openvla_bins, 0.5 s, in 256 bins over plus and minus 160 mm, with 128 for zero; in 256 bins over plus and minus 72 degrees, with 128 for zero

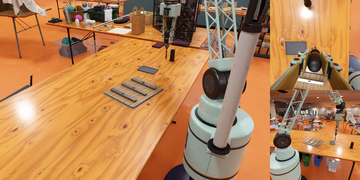R 235 -370 1559, -2 87 49, 78 32 -54, 35. Base. Camera 728, 1 -87 -50

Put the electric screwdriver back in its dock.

161 76 193 128 128 128 0 128 128 128
